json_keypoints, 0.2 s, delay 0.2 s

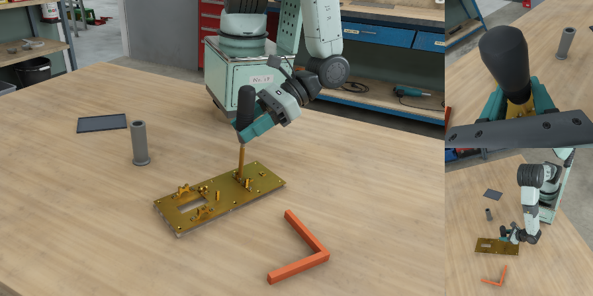R 152 381 162, 85 2 -53, 3 -100 2, 41. Camera 400 960 506, -28 -80 -53, -95 31 4
{"arm": {"points": [49.8, 378.5, 225.7, 150.5, 411.6, 161.6, 152.6, 350.3, 162.7]}}

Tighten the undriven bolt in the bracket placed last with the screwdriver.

{"arm": {"points": [49.1, 377.5, 222.1, 150.6, 390.7, 158.5, 151.3, 369.3, 158.8]}}
